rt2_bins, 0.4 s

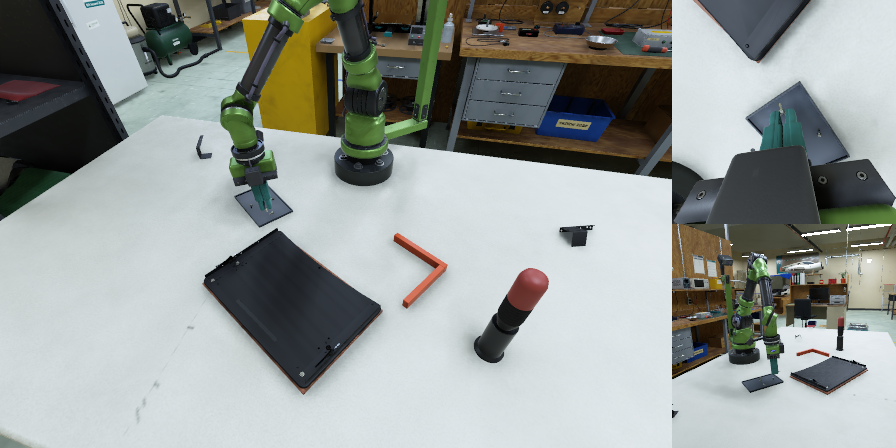R 61 -318 47, 8 6 -100, -29 -95 -8, 6. Camera 678 -441 542, -65 33 -69, 47 88 -2

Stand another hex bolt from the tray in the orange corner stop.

0 191 161 144 179 102 53 237
